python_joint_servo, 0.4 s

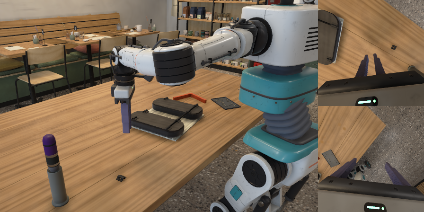R joints 90 106 -69 118 101 -109 -122, 262 -493 284, 0 0 -100, -70 -72 0, 112. L joints 97 109 -106 117 84 -82 61, 269 517 120, 1 0 -100, -80 60 -1, 21. Torso joints 370. Base. Camera -483 880 565, 76 -51 -40, -55 -83 0
right.servo_j([1.579, 1.847, -1.202, 2.066, 1.757, -1.902, -2.121])
right.gripper.move(0.112)
left.servo_j([1.685, 1.901, -1.845, 2.034, 1.463, -1.429, 1.073])
left.gripper.move(0.021)
torso.move(0.370)
base.move(0.000, 0.000, 0.000)

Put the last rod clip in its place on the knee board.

right.servo_j([1.576, 1.851, -1.209, 2.070, 1.754, -1.893, -2.122])
left.servo_j([1.674, 2.067, -1.886, 1.960, 1.440, -1.377, 0.546])
torso.move(0.373)
